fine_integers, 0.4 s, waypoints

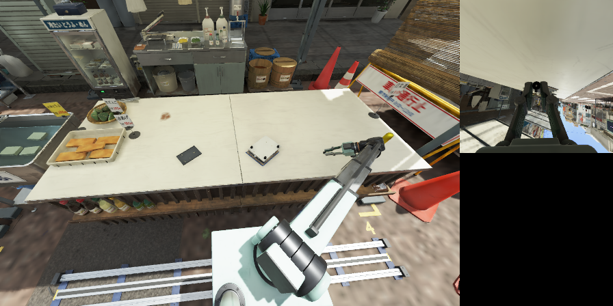R 575 -522 71, 34 69 -64, -94 26 -22, 15. Base. Head -5 52. Camera 29 163 852, 61 -6 -79, -9 -100 0
57497,-52205,7077,-14893,17544,4332,1471,0,0,0,-940,9155

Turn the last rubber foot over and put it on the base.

62893,-40563,9158,-20826,15409,773,1253,1,14,0,-950,9153
